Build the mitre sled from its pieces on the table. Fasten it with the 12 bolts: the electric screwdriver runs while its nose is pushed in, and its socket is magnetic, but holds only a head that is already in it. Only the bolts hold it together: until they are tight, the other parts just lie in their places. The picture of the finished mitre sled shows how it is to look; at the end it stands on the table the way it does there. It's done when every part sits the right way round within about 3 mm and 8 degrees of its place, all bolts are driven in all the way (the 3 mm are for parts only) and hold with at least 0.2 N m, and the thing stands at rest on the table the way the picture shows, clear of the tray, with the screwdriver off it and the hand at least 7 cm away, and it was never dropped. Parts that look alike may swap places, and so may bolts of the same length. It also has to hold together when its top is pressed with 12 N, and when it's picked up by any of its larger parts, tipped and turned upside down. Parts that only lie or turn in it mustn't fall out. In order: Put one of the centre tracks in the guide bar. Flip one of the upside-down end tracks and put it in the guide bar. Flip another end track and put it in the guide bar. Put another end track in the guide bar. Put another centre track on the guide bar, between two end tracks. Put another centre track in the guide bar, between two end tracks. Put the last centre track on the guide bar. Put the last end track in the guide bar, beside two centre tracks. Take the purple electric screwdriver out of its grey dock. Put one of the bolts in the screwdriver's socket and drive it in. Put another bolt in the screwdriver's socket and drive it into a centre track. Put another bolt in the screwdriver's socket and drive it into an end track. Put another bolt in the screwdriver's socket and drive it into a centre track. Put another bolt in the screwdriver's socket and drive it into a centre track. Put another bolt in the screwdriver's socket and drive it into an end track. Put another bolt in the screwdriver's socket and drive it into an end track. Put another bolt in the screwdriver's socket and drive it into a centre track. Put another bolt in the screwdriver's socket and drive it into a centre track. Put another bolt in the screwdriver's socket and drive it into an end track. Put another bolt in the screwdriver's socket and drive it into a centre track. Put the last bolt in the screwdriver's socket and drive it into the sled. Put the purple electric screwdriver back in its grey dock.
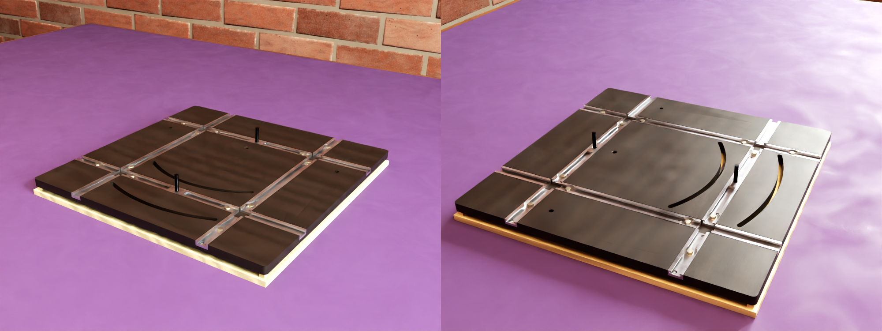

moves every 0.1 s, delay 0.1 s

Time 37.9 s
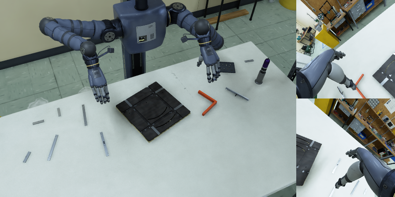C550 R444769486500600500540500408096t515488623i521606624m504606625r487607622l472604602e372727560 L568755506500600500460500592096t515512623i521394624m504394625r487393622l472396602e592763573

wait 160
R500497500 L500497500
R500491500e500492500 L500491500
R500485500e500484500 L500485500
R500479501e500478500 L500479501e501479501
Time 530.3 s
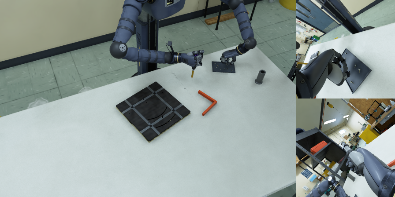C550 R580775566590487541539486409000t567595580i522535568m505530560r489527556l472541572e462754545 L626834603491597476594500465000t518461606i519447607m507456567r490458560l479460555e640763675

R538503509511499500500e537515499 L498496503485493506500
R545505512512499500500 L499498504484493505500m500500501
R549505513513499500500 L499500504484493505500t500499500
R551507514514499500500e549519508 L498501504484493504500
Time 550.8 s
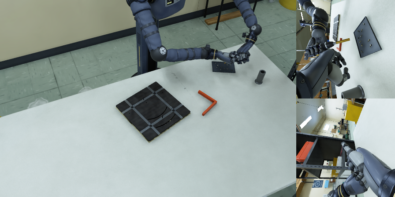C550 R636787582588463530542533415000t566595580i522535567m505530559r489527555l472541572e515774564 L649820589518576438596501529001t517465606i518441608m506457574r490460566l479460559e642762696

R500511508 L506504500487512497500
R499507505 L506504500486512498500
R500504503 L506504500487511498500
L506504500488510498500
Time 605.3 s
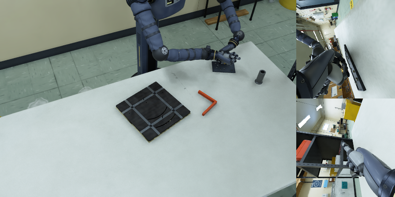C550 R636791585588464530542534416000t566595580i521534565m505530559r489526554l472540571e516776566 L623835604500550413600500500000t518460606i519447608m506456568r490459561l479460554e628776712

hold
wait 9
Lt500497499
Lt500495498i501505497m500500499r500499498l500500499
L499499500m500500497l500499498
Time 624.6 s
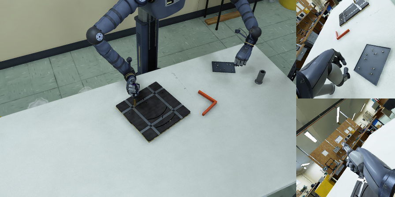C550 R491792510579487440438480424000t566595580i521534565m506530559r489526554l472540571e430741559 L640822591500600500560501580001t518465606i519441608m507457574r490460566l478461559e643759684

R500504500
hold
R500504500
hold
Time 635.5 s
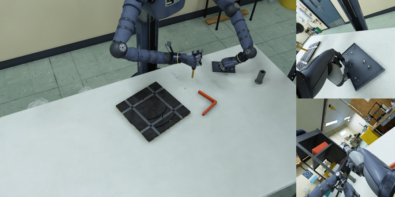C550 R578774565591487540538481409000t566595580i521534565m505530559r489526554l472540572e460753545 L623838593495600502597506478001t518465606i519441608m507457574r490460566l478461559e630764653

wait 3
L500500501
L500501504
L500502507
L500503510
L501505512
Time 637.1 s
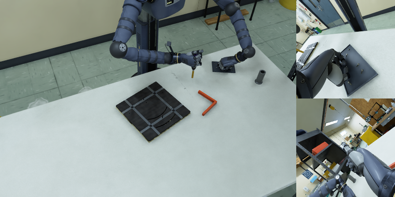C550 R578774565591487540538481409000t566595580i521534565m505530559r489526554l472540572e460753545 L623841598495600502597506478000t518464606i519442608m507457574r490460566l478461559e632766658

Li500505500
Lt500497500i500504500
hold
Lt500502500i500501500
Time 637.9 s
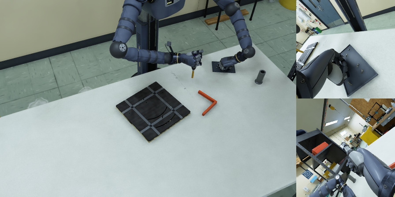C550 R578774565591487540538481409000t566595580i521534565m505530559r489526554l472540572e460753545 L623841598495600502597506478000t518461606i519448607m507457571r490460564l479461557e632766658

L500489501t500498499m500500497r500500497l500500498
Lm500500497
L500499500i500502499r500499498l500499498
Lm500499499
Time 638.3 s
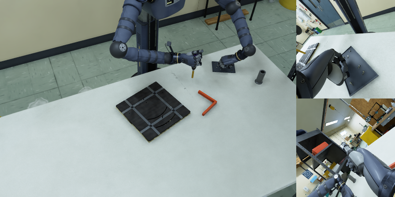C550 R578774565591487540538481409000t566595580i521534565m505530559r489526554l472540572e460753545 L623838599495600502597506478000t518461606i520448608m507457568r490460561l479460555e633765660

hold
hold
Lt500499500
hold
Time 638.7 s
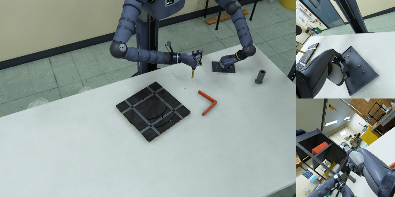C550 R578774565591487540538481409000t566595580i521534565m505530559r489526554l472540572e460753545 L623838598495600502597506478000t518461606i519448608m507456568r490459560l479460554e633765659

L500499500499500500500
L500497501497499500500
L500495503495498501500l500500501
L500492505491496502500
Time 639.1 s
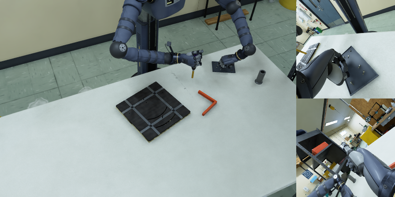C550 R578774564591487540538481409000t566595580i521534565m505530559r489526554l472540572e460753545 L623837599494600498598505479000t518461606i519448608m507456568r490459560l479460554e635765663

R502500501 L500490506487494502500
R507500502502500501500 L500490507485494502500
R515500505505499500500 L500493507485495502500
R528501508508499500500e527511497 L500496506484495502500
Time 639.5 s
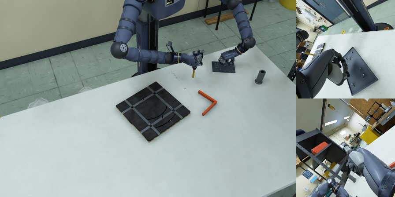C550 R581774566590485541538484409000t566595580i521534565m505530559r489526554l472540572e463754545 L623833601493597477599504486000t518461606i519448608m507456568r490459560l479460555e639765678

R539503510511499500500 L500498506483495502500
R547505512513499501500 L500500506483496501500
R550506513514499501500e548518505 L500501506483496501500
R551508514514499500500 L499501506483497501500
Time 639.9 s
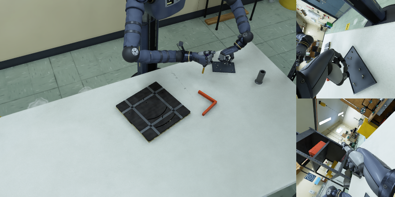C550 R600776570589477539540501408000t566595580i521534565m505530559r489526554l472540572e481762546 L623832602494588453600503492000t518461606i519448608m507456568r490459560l479460555e639767693

R550510513514499500500 L499502505482497500500t500498499
R549512513515499501500e546515516 L500504504482497500500
R547512513514499501500 L500505505483498500500
R545511514513500501500 L500505505483498500500
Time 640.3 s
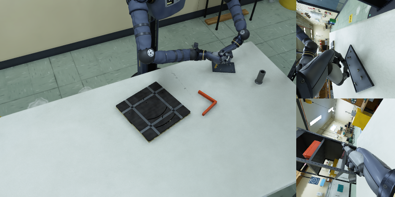C550 R622781576588468535542520412000t566595580i521534565m505530559r489526554l472540572e501769553 L623833603496573432600501496000t518461606i519448608m507456568r490459560l479460555e635770704

R540512514512500501500e537511522 L499505504483498500500
R530514514510500501500 L499505504484498500500
R520515513506501501500 L500505503486498500500
R509516511503501502500 L500503502490499500500
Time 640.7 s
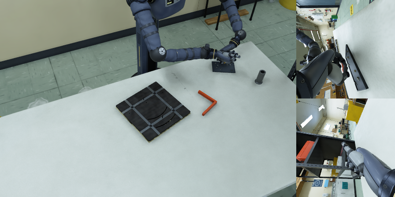C550 R635786582588464530542533415000t566595580i521534565m505530559r489526554l472540572e514774563 L624835605499555416600500499000t518461606i519448608m507456568r490459560l479460555e629775711

R502514509e506505508 L499501501494499499500
R500510506500500501500
R500506504 L499500500499500500500
hold
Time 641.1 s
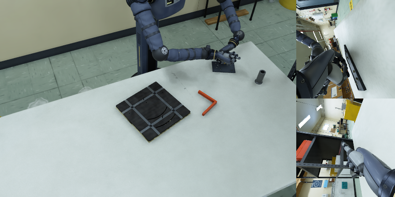C550 R636791585589464530542534416000t566595580i521534565m505530559r489526554l472540572e516776565 L623835605500550413600500499000t518461606i519448608m507456568r490459560l479460555e628776712

hold
L500500500
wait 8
Li500503499
L499499500t500496498i501505497m500500499r499499499l500500499
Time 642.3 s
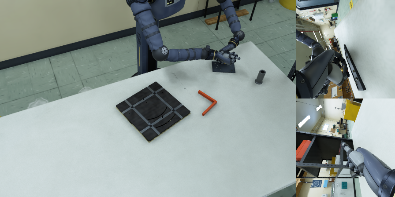C550 R636791585589464530542534416000t566595580i521534565m505530559r489526554l472540572e516776565 L624835605499550413600500499000t518461606i519448608m507456568r490459560l479460555e627776712

L499499499t500495498m500500497r499499498l500499498
L499498498i501505497r500499497
L499498498m500500497l500499498
L499498498m500499498r500499498l500499498
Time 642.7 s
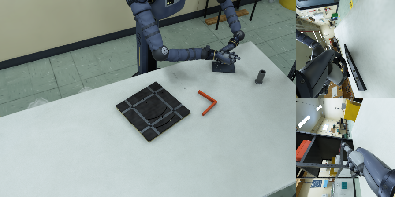C550 R636791585589464530542534416000t566595580i521534565m505530559r489526554l472540572e516776565 L623834604499550413600500499000t517461606i519448608m507456565r490458558l478459553e628776712

L499497498
L499497498r500499499
L499498497m500500499
L499499497
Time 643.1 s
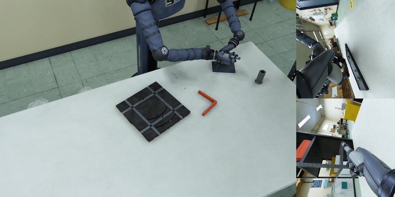C550 R636791585589465530542533416000t566595580i521534565m505530559r489526554l472540572e516776565 L623834603499550413600500499000t517461606i519448608m507455563r490457557l478458551e628776711

R499500501501500500500 L499499497
L500499497
L500500498
L500500498
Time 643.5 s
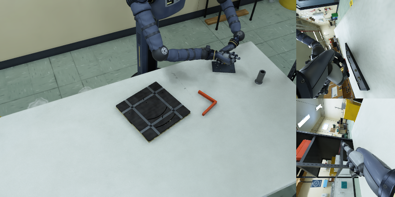C550 R636791585589465530542534416000t566595580i521534565m505530559r489526554l472540572e515776565 L623834602499550413600500499000t518461606i519448608m507455563r490457556l478458551e628776711

L500500498
hold
hold
Lt500495497
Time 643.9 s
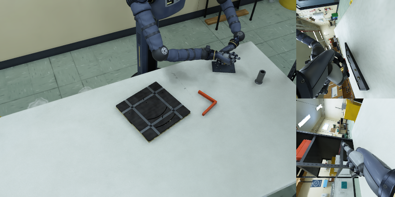C550 R636791585589465530542533416000t566595580i521534565m505530559r489526554l472540572e516776565 L623834602499550413600500499000t518461606i519448607m507455563r490457556l478458551e628777710

hold
hold
L500499499501500500500t500493496i501506497
L500499500503500500500
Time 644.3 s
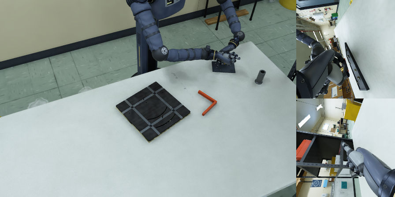C550 R636791585588465530542533416000t566595580i521534565m505530559r489526554l472540572e516776565 L623834602499550413600500499000t518461606i519449607m507455563r490457556l478458551e628777710

L500498500506500500500
L500498501510500500500
R500500501 L501497501512500499500
L501497501513500499500
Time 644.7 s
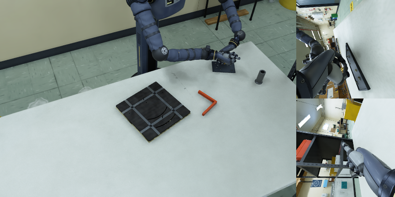C550 R636791585588464530542533416000t566595580i521534565m505530559r489526554l472540572e516776565 L623834603499559420600500499000t518461606i519449607m507455562r490457556l478458551e632773709

L501497501512500500500
L500497501510500500500
L500498501506500500500
L500498500
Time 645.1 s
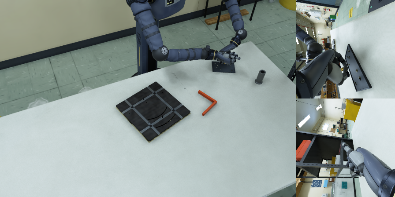C550 R636791585588464530542534416000t566595580i521534565m505530559r489526554l472540572e516776565 L623834603500571430600500499000t518461607i519449607m507455562r490457556l478458551e635770706

L500497499498500500500
L500496498494500500500
L500496497492500500500
L500497497491500500500
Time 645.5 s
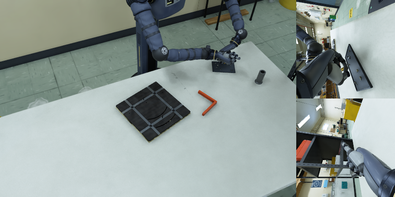C550 R636791585589464530542534416000t566595580i521534565m505530559r489526554l472540572e516776565 L623833603499568427600500499000t519460607i519449608m507455562r490457556l478458551e634771707

L501496497491500500500
L501496497494500500500
L500496497496500500500
hold
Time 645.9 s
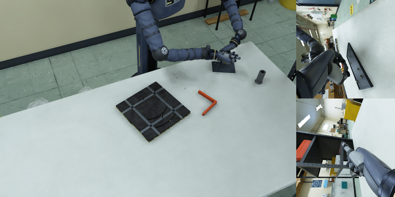C550 R636791585589464530542534416000t566595580i521534565m505530559r489526554l472540572e516776565 L623832602499561420600500499000t520460606i519449607m507455562r490457556l478458551e632773709

hold
Lt498496497i501503499m500500501
Li500502500m500500502r500501501l501501501
Lt498496497m500501503r500501502l501501502
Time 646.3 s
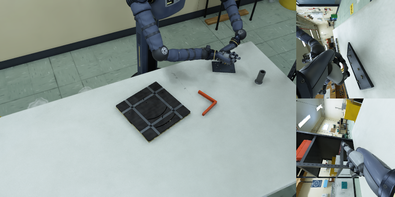C550 R636791585588464530542533416000t566595580i521534565m505530559r489526554l472540572e516776565 L623832602499560420600500499000t519460607i520450607m507455563r490457556l478458551e632773709

L500499499i500501500
L500501500
L500503502i500502500
L500506504
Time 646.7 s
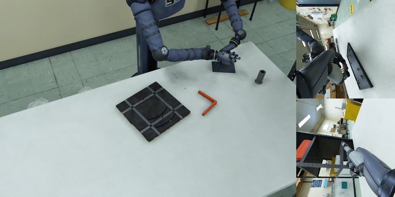C550 R636791585588464530542533416000t566595580i521534565m505530559r489526554l472540572e516776565 L623833602499559419600500499000t519460607i520449607m507456565r490458558l479459553e631773709

L500508506t499497498i500502500
R500499500 L500509506i500501500m500500501r500500501l500501501
L500507505t501498499m500500502r500501502
L499504502i500502499m500500503
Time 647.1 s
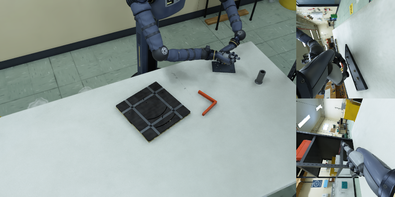C550 R636791585588464530542534416000t566595580i521533565m505530559r489526554l472540572e516776566 L624836604499559419600500499000t517459606i519449608m507456566r490458559l478459554e630774710

Lt501499500l501500501
hold
Lr500500501
Ll500500501
hold
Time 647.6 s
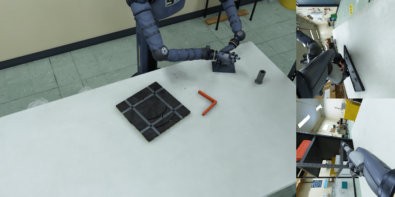C550 R636791585588464530542534416000t566595580i521533565m505530559r489526554l472540572e516776566 L623836605499559420600500499000t517459606i519449608m507456568r490459561l479460555e630774710

R500498500 L500499501m499500501
R500496498 L500497504t500501500i500499499m499500502r500500501l500501501
R498492496 L500495506501499500500t500504500i499495499r500501503l500501502
R492488490499501501500 L501493506502497500500t500506501i499492500m500499504r500502503l500501503
